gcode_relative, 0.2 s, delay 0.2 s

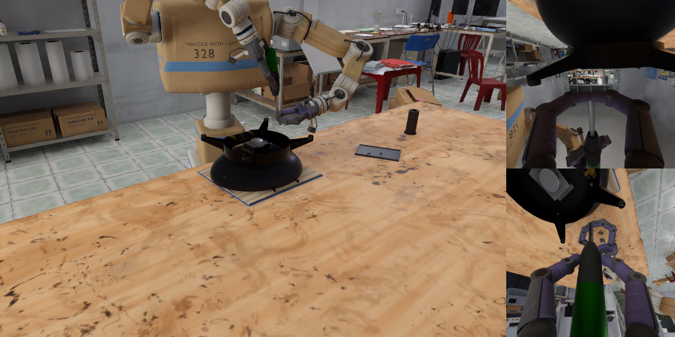R 368 103 271, 8 48 -87, -96 27 6, 26, tips 0 -22 146, 0 21 146. L 367 122 144, 17 -97 -17, 99 17 0, 0, tips 0 7 130, 0 -6 131. Base. Camera 1479 -299 542, -86 26 -43, 29 96 0

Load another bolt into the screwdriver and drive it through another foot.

T1 G91 G1 X0.2 Y-0.1 Z0.2 A0.3 B-1.4 C8.0 S11.6
